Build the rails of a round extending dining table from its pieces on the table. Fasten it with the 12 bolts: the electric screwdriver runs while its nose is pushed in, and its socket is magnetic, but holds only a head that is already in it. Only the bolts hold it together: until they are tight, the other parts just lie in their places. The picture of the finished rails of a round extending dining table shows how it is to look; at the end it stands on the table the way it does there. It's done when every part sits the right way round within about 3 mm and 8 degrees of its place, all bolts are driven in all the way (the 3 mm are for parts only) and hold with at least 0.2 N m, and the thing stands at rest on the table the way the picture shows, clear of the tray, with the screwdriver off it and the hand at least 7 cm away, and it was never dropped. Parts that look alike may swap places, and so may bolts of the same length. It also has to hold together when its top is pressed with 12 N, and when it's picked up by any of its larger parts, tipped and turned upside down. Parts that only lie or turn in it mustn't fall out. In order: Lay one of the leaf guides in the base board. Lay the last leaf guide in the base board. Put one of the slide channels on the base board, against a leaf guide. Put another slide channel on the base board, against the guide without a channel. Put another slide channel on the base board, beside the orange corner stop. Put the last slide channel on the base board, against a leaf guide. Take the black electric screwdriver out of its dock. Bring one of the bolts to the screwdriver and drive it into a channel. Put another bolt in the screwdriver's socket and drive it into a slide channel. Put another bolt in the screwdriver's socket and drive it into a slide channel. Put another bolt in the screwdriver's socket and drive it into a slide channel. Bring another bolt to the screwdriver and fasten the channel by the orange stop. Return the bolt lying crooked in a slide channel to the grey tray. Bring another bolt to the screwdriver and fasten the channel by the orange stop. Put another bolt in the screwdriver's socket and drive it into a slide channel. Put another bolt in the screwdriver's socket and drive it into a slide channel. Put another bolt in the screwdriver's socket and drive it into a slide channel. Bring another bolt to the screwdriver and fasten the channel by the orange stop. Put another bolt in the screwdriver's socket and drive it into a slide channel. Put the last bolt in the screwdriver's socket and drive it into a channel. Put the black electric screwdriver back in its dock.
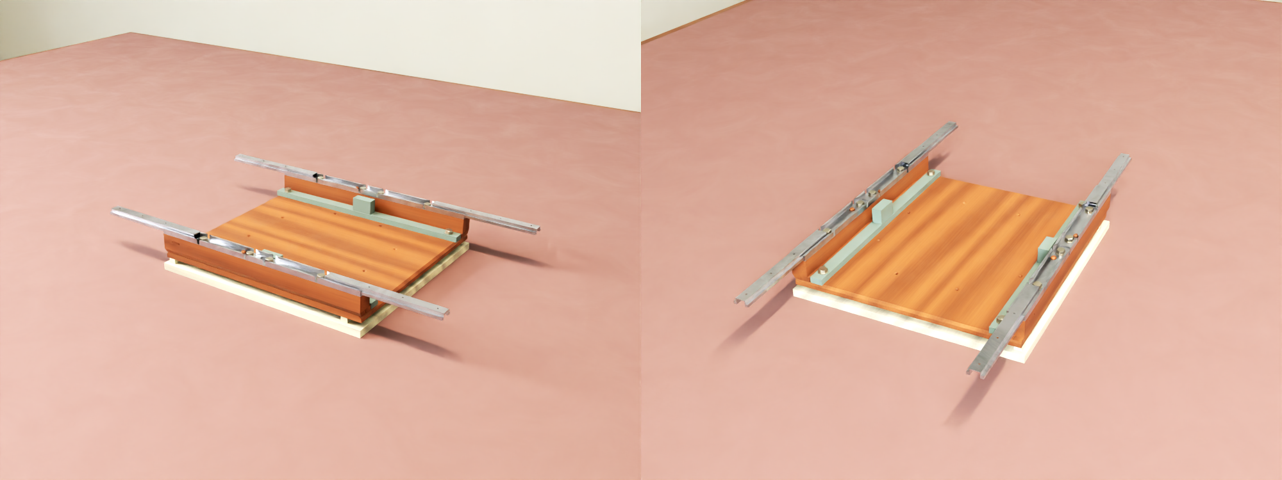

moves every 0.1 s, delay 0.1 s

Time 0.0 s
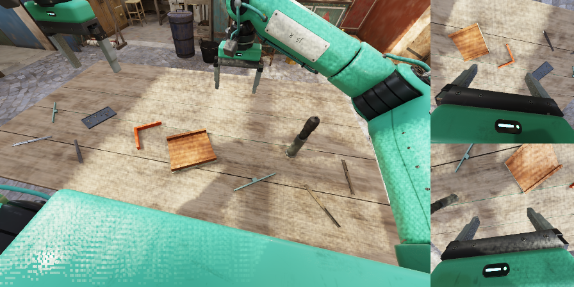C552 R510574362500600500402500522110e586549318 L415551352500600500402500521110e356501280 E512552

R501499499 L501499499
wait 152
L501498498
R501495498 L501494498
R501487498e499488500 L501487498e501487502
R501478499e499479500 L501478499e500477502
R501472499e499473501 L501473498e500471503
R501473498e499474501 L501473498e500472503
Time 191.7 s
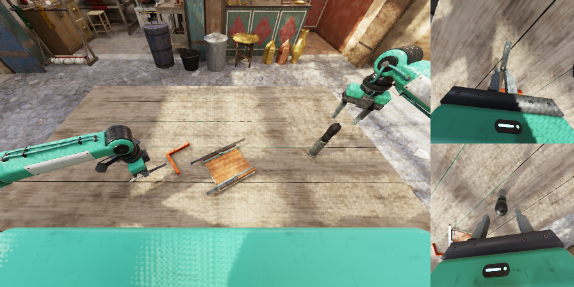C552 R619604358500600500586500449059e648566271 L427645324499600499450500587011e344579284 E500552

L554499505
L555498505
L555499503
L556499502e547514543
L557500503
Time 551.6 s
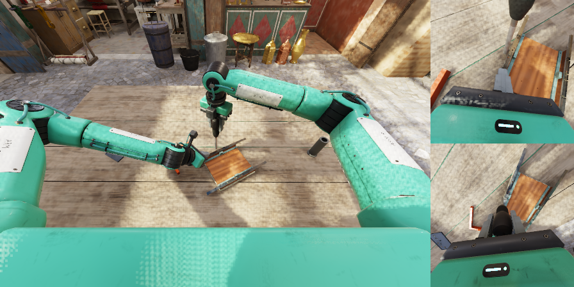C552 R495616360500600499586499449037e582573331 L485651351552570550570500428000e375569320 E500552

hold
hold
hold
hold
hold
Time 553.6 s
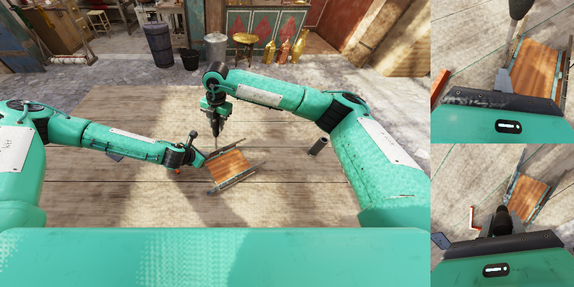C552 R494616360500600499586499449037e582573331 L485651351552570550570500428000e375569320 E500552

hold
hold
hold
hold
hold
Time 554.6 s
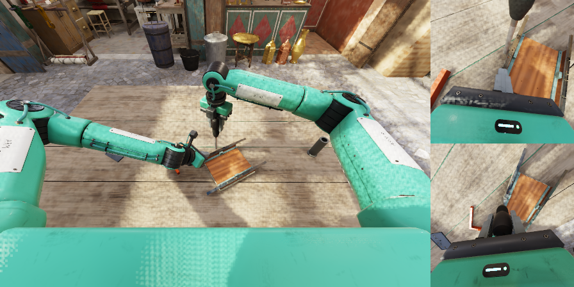C552 R495616360500600499586499449037e582573331 L485651351552570550570500428000e375569320 E500552

hold
hold
hold
hold
hold
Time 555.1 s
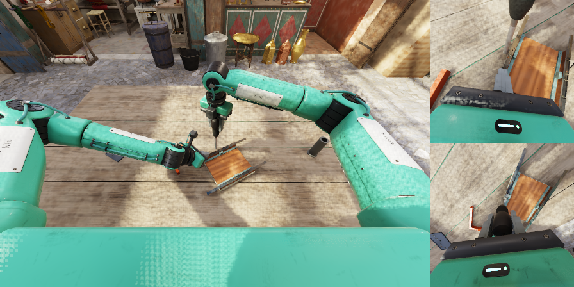C552 R495616360500600499586499449037e582573331 L485651351552570550570500428000e375569320 E500552

hold
hold
hold
hold
hold
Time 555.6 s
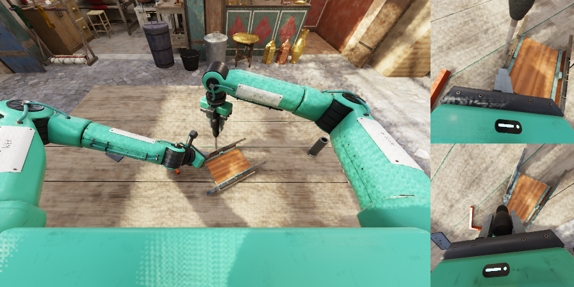C552 R495616360500600499586499449037e582573331 L485651351552570550570500428000e375569320 E500552

hold
hold
hold
hold
hold
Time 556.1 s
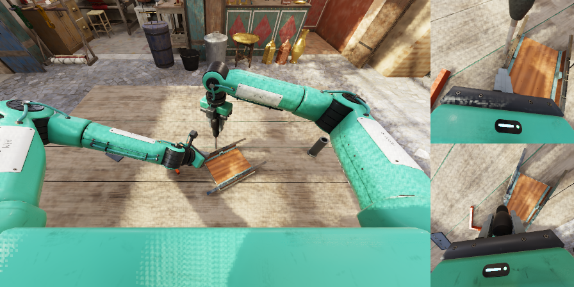C552 R495616360500600499586499449037e582573331 L485651351552570550570500428000e375569320 E500552

hold
hold
hold
hold
hold
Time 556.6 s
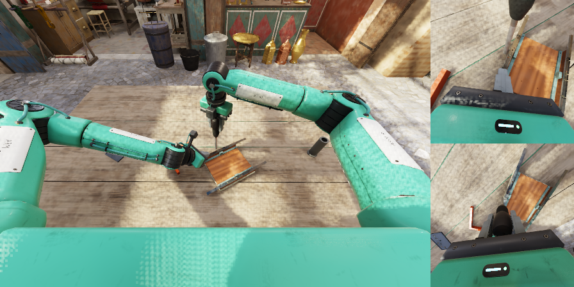C552 R495616360500600499586499449037e582573331 L485651351552570550570500428000e375569320 E500552

hold
hold
hold
hold
hold
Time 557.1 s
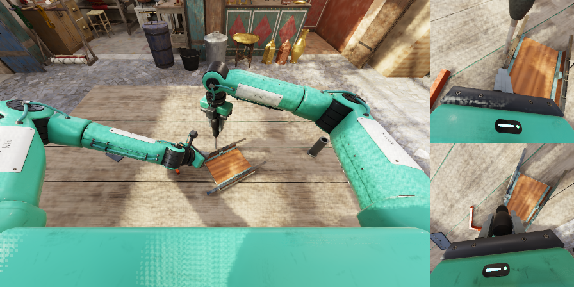C552 R495616360500600499586499449037e582573331 L485651351552570550570500428000e375569320 E500552

hold
hold
hold
hold
hold
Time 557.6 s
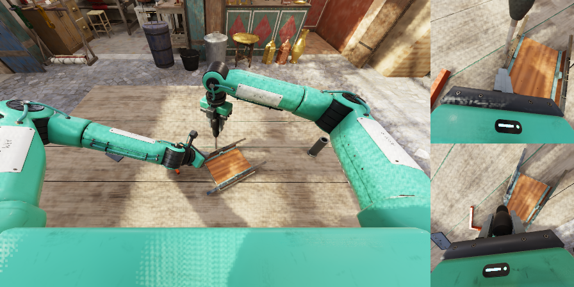C552 R495616360500600499586499449037e582573331 L485651351552570550570500428000e375569320 E500552

hold
hold
hold
hold
hold
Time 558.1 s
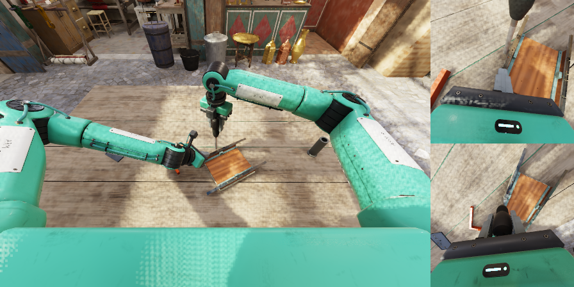C552 R495616360500600499586499449037e582573331 L485651351552570550570500428000e375569320 E500552

hold
hold
hold
hold
hold
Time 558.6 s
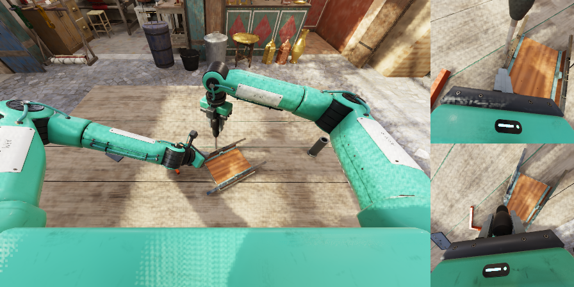C552 R495616360500600499586499449037e582573331 L485651351552570550570500428000e375569320 E500552

hold
hold
hold
hold
hold
